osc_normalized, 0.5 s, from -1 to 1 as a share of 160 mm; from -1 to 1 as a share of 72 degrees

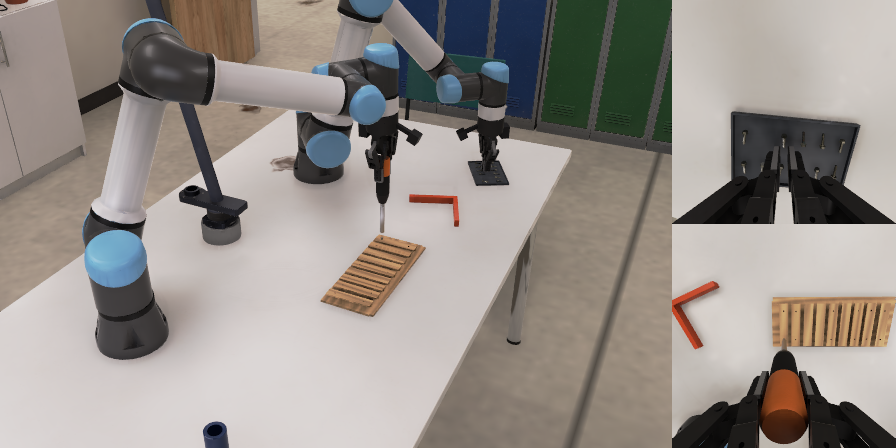R 392 134 216, 2 2 -100, -2 -100 -2, 33. L 516 614 41, 0 1 -100, -55 83 1, 8. Camera 1014 -1300 1013, -40 76 -52, 89 45 -2

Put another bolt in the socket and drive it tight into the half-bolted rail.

[0.000, 0.000, 0.000, 0.000, 0.000, 0.000, 0.66, 0.001, -0.003, -0.068, 0.000, 0.000, 0.000, 0.79]
